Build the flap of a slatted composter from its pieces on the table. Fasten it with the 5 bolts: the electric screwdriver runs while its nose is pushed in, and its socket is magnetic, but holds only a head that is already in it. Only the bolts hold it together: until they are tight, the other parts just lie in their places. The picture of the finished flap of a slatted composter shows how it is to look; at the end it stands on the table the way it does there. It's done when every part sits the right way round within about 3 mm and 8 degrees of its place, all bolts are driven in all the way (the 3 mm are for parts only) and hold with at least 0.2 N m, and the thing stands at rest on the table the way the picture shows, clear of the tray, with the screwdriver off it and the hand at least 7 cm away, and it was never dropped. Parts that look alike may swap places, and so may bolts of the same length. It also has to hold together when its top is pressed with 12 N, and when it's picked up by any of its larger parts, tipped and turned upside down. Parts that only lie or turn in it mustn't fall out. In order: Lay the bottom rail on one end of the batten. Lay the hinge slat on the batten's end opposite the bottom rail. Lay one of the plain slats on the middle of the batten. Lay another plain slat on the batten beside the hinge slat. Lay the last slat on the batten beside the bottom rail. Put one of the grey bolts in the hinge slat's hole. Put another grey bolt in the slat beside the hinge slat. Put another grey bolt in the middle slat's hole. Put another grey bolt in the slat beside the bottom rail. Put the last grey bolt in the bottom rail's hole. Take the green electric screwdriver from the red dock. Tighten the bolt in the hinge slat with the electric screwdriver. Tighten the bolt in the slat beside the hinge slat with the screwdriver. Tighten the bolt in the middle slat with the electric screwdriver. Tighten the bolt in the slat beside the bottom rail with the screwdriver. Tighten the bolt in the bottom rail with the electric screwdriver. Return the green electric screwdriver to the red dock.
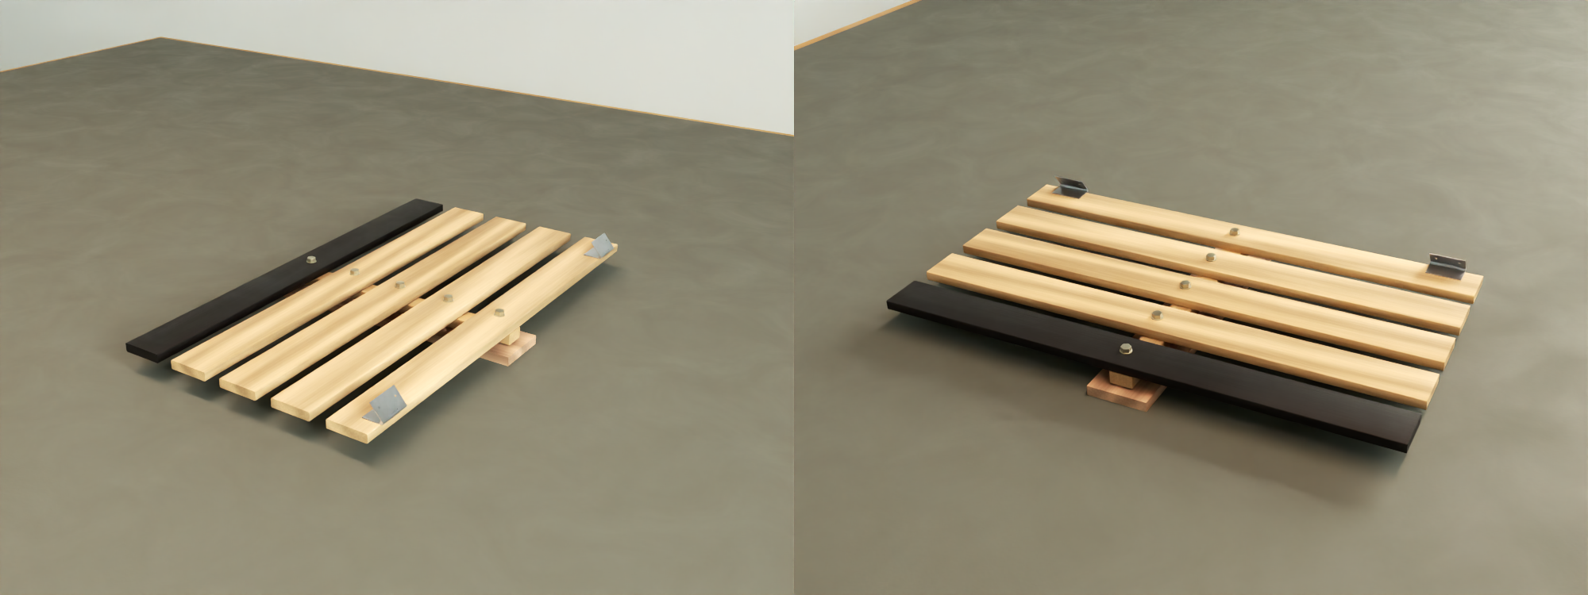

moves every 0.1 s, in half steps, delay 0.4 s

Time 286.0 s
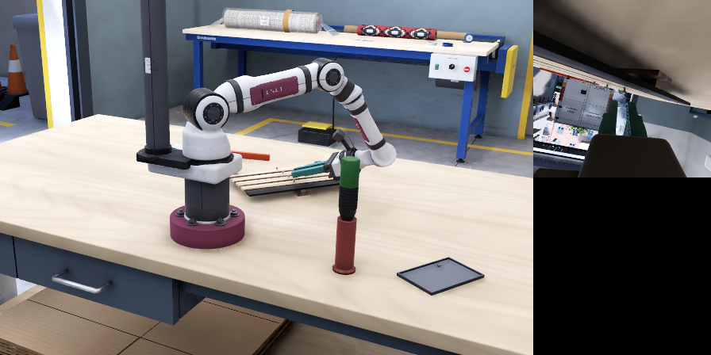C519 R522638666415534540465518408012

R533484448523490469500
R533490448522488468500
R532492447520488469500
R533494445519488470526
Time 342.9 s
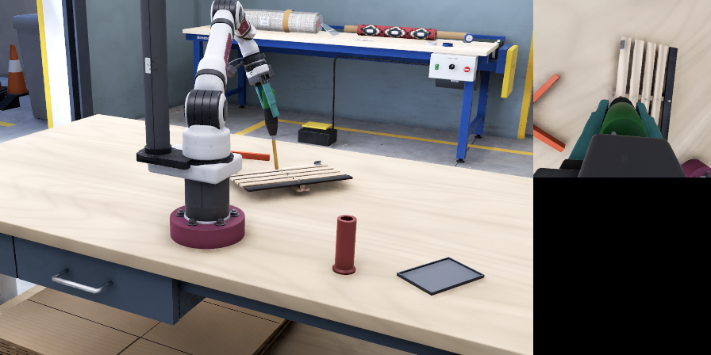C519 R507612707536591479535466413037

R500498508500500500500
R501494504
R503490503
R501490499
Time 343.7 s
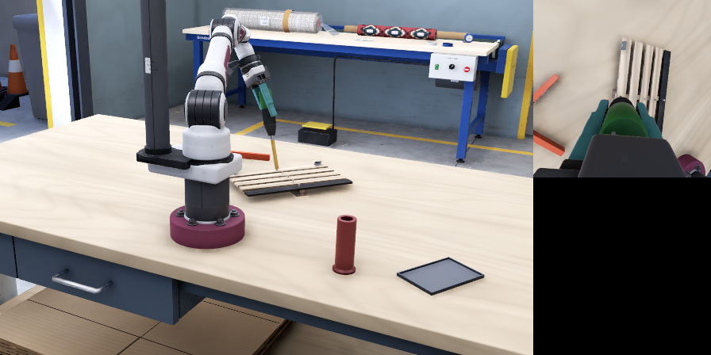C519 R506612710538588473535459416037

hold
hold
hold
hold
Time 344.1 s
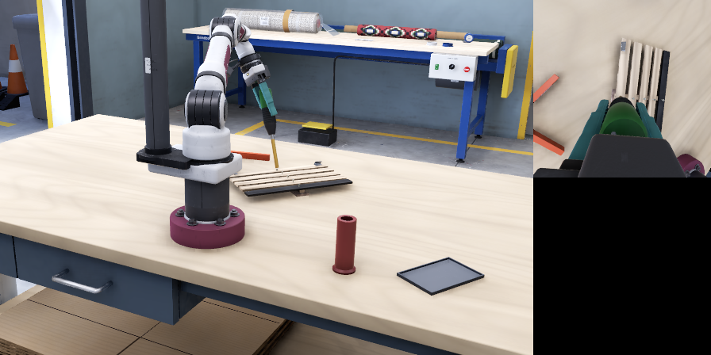C519 R506612710539588473535459416037

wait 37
R500496500
R501490496
R502484490504500501500
R509478477510500504500
R516472462515500507500
R522470451523500512500
R523472441527500513500
R525478437528502514500
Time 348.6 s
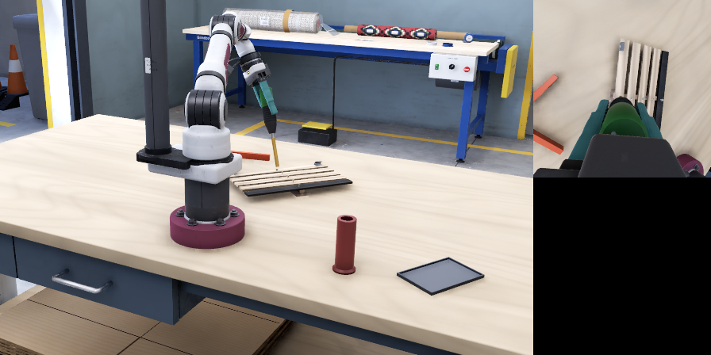C519 R506610708538589475535461415037

R523486435528502514500
R520496444523502512500
R517502455517500509500
R512508472511500506500
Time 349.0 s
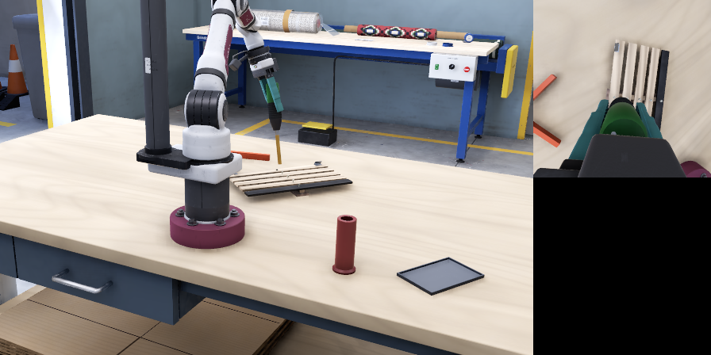C519 R511605698531595492538480410037

R507506485506500503500
R504506493
R501504499
R500504500
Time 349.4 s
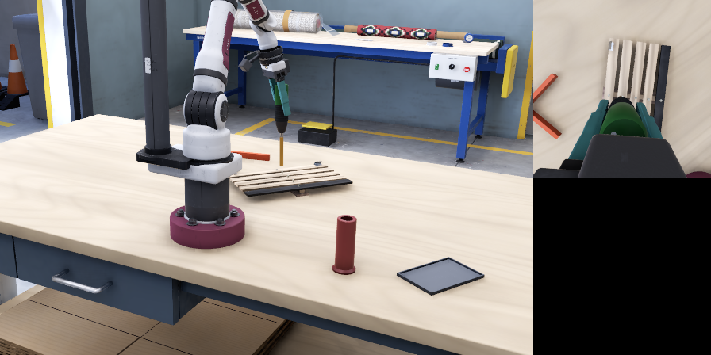C519 R515605687523597508538498408037

hold
hold
hold
hold
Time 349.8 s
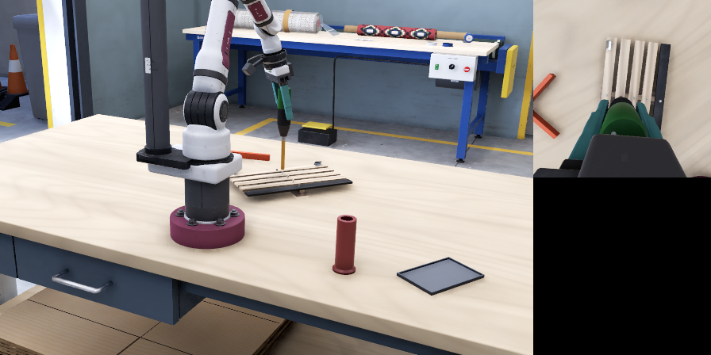C519 R515606686522597509538500408037

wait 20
R499500501
hold
R499500501
R499502501
hold
R500502500
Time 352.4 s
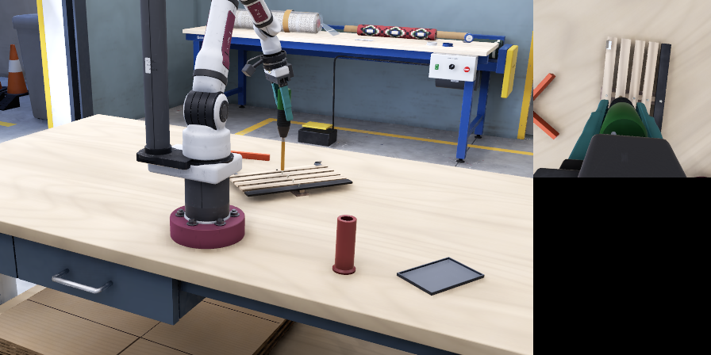C519 R515607686522597509538500408037

R500502500
R500504500
R499504501
R499506501
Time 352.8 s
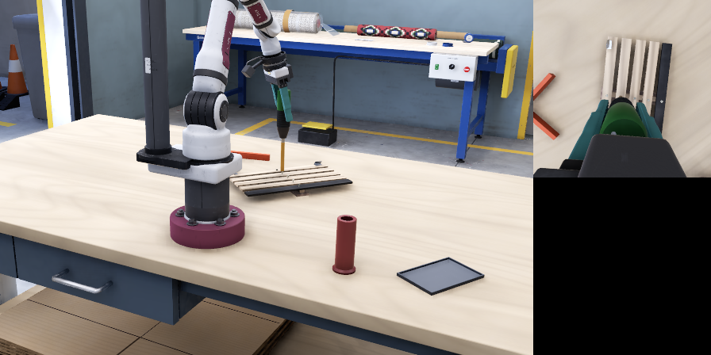C519 R515608686522597509538500408037

R500506500
R500508500
R500508500
R500508500
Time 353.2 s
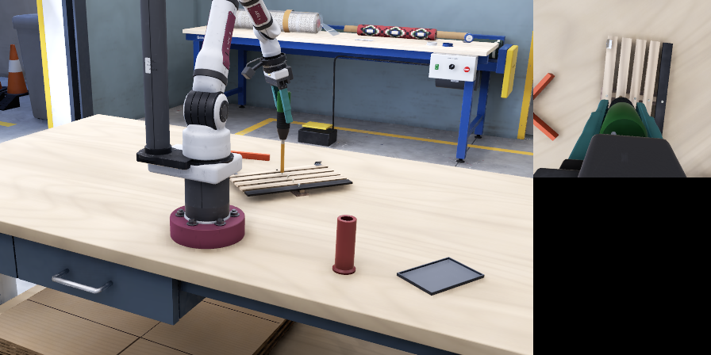C519 R515608686523597509538499408037

hold
hold
hold
hold
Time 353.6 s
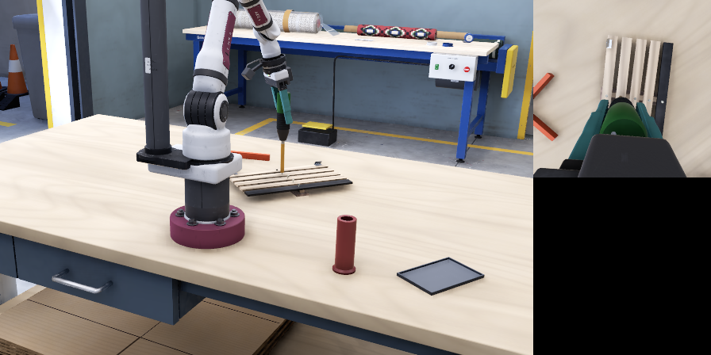C519 R515609686523597509538499408037

hold
hold
hold
hold
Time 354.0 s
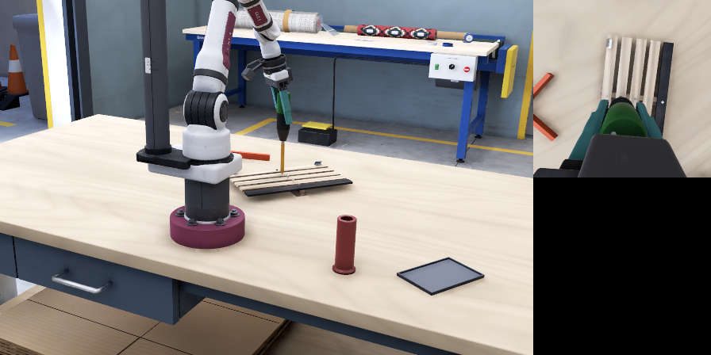C519 R515609686523597509538499408037

hold
hold
hold
hold
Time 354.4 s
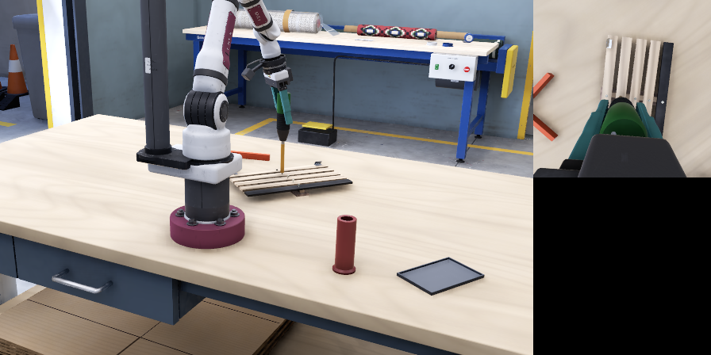C519 R515609686523597509538499408037

hold
hold
hold
hold
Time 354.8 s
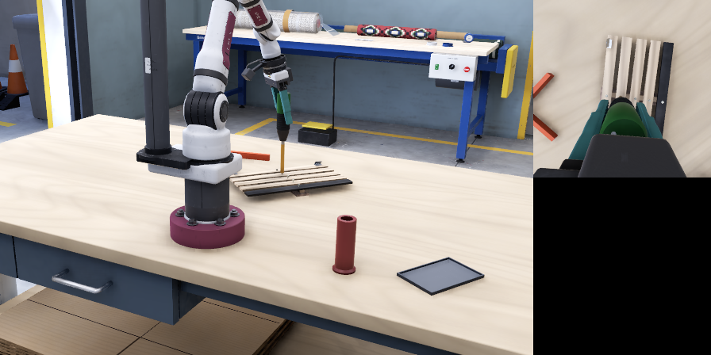C519 R515609686523597509538499408037

hold
hold
hold
hold
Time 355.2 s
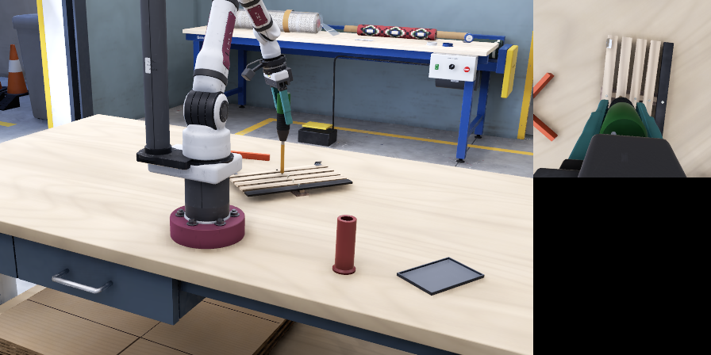C519 R515609686523597509538499408037

hold
hold
hold
hold
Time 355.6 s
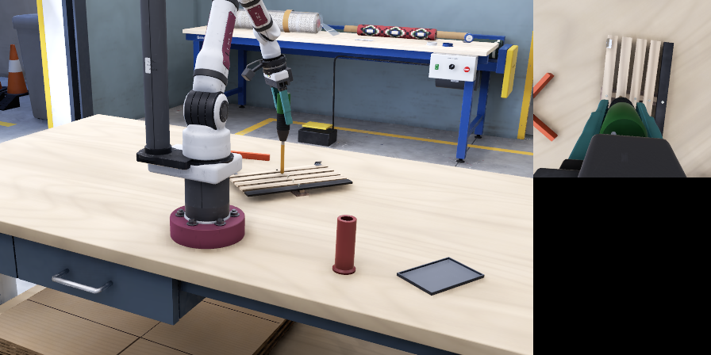C519 R515609686523597509538499408037

hold
hold
hold
hold
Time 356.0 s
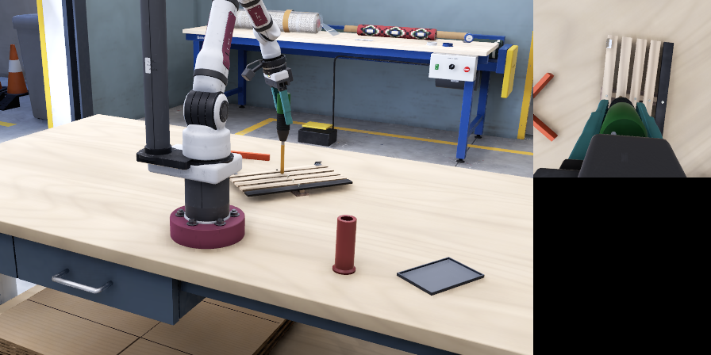C519 R515610686523597509538499408037

hold
hold
hold
hold
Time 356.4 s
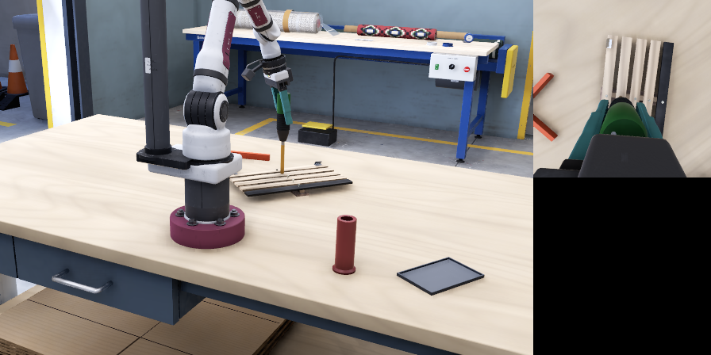C519 R515610686523597509538499408037

hold
hold
hold
hold
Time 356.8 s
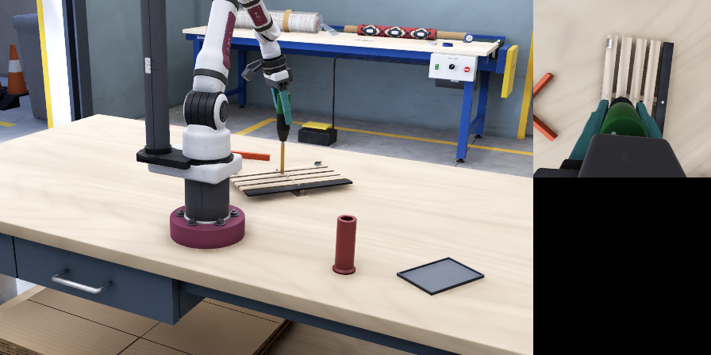C519 R515610686523597509538499408037

hold
hold
hold
hold
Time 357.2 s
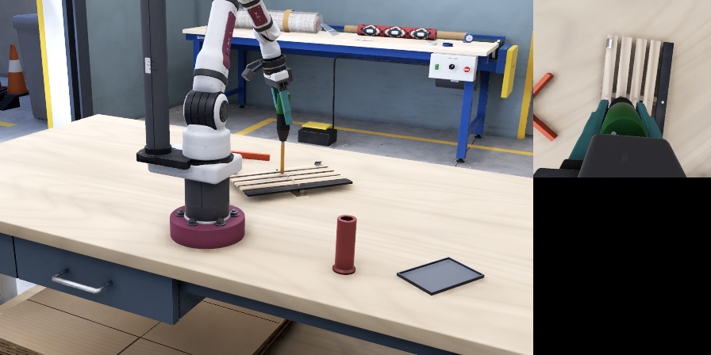C519 R515610686523597509538499408037

hold
hold
hold
hold
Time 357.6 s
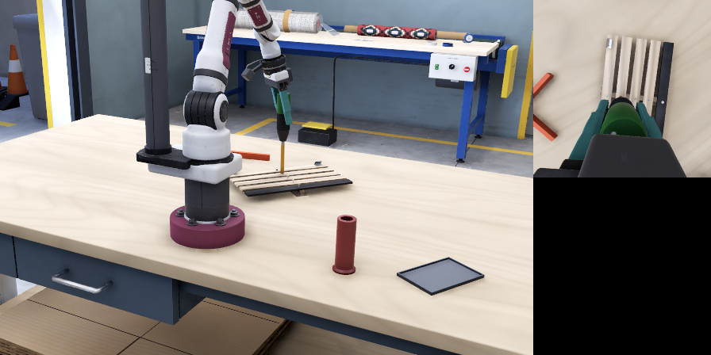C519 R515610686523597509538499408037

hold
hold
hold
hold
R500510500
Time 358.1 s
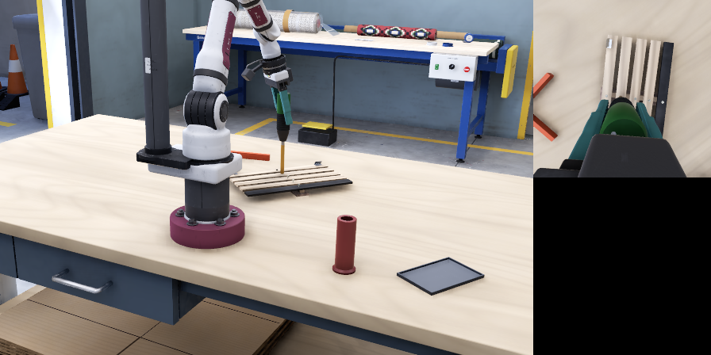C519 R515610686523597509538499408037

R500520500
R500524500
R501524499
hold
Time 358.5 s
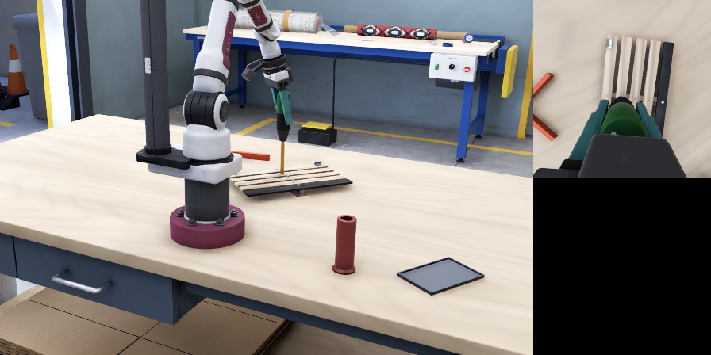C519 R515610686523597509538499408037

hold
R501524499
hold
R500524497
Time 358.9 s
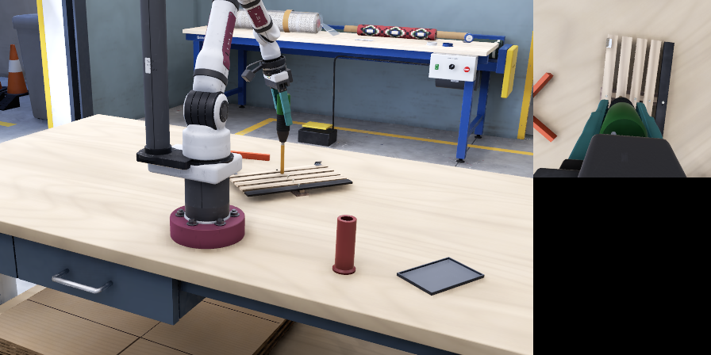C519 R515610686522597509538499408037

hold
hold
hold
hold
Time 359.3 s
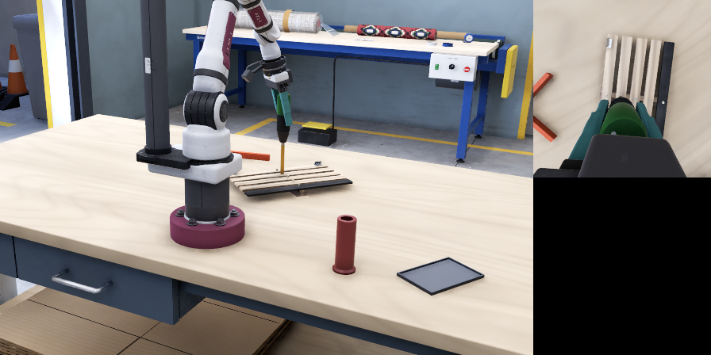C519 R515610686522597509538499408037

hold
hold
hold
hold
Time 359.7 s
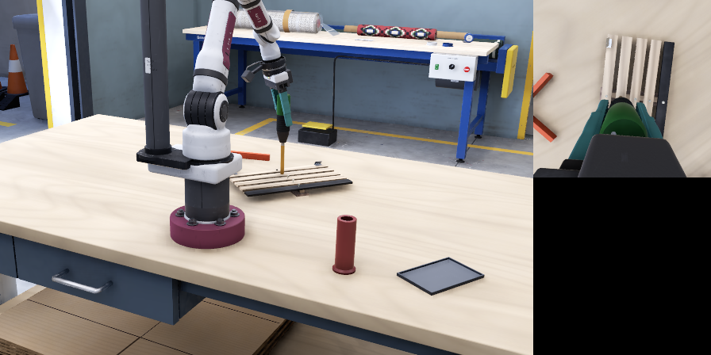C519 R515611686523597509538500408037

hold
hold
hold
hold
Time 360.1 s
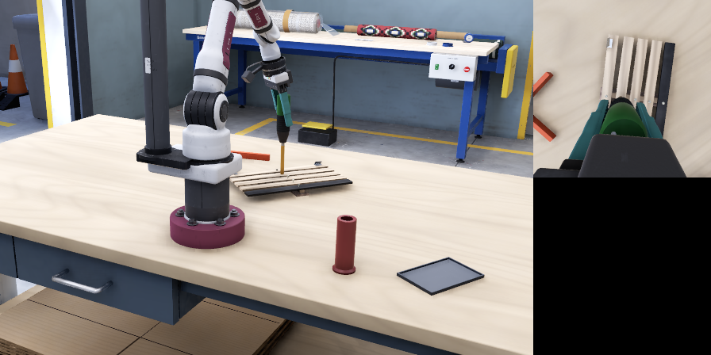C519 R515611686523597509539500408037

hold
hold
hold
hold
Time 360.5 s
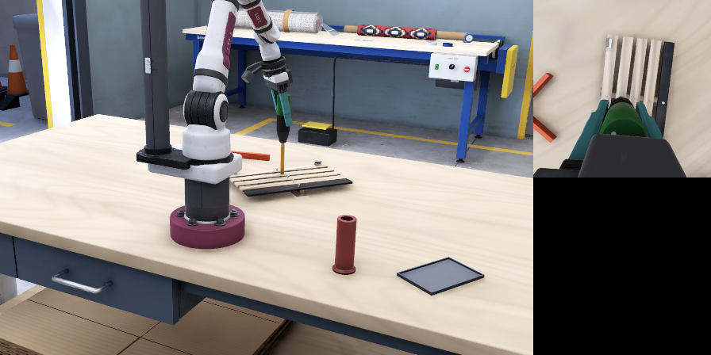C519 R515611686523597509538500408037

hold
hold
hold
hold
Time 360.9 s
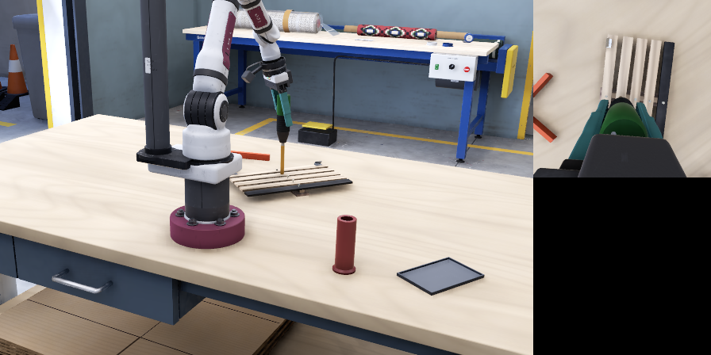C519 R515611686523597509538500408037

hold
hold
hold
hold
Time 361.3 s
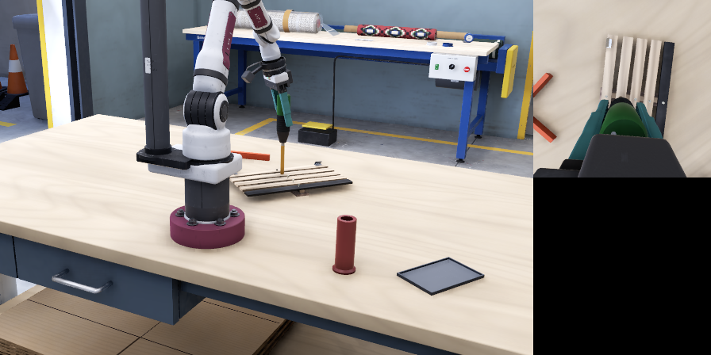C519 R515611686523597509538500408037

hold
hold
hold
hold
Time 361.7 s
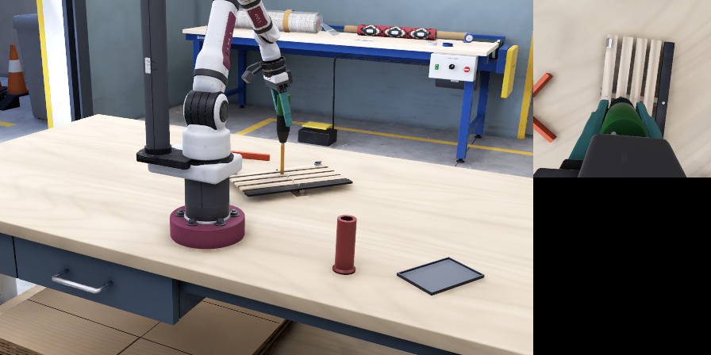C519 R515611686523597509538500408037

hold
hold
R500518497
R500512497
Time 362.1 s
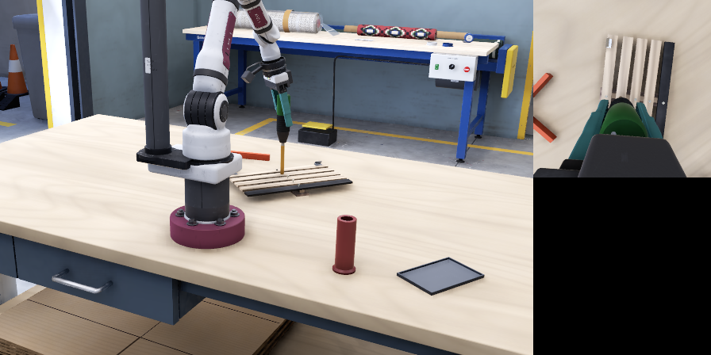C519 R515611686523597509538500408037

R500504497
R500498497
R499496499
R499498501
R499500504
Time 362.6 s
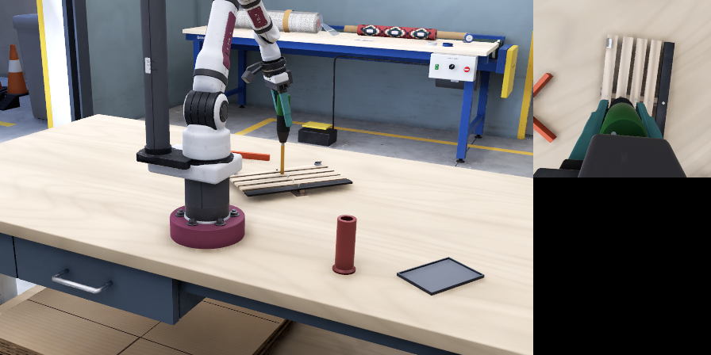C519 R515611686523597509538500408037

R498500510496500499500
R494500514493500499500
R494500517492500497500
R491500517492500497500
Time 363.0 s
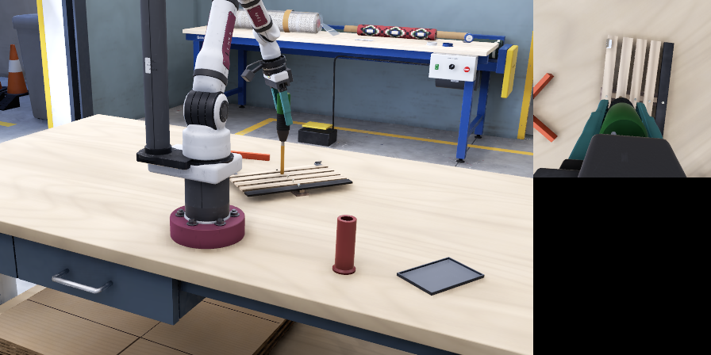C519 R515610686523597509538499408037

R491500520490500496500
R491500520490500496500
R493502521492500497500
R496504521493498496500
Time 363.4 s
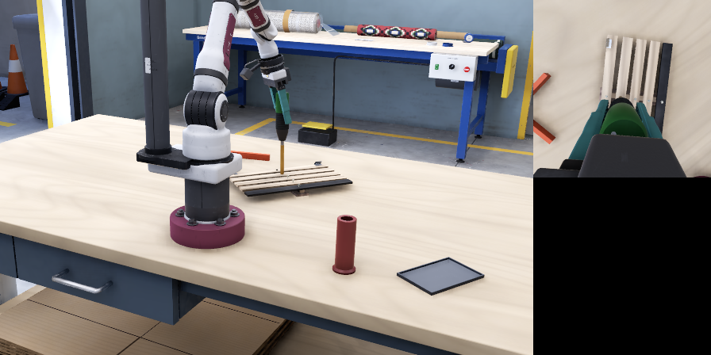C519 R514610689525597501538492408037

R496504521493498496500
R494502523493498496500
R493504521492500494500
R494506520493500496500
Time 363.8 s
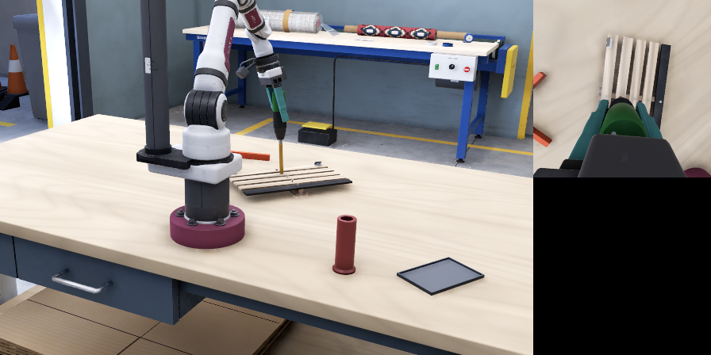C519 R513610693529595490537480409037

R496508518493500496500
R494506520493498496500
R496508518493498496500
R496506516493498496500
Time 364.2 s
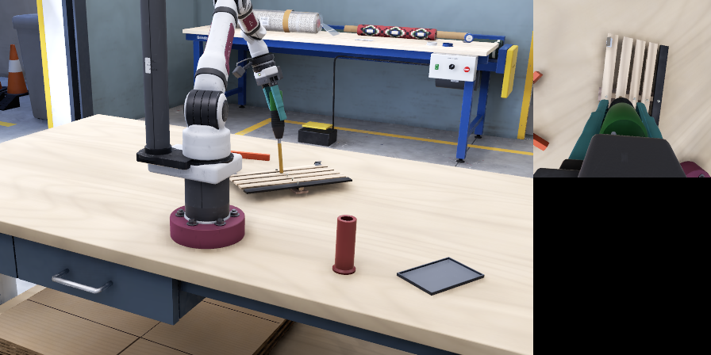C519 R511611696532593482536470412037

R497506511494498494500
R499504507496500496500
R500500506
R501494504
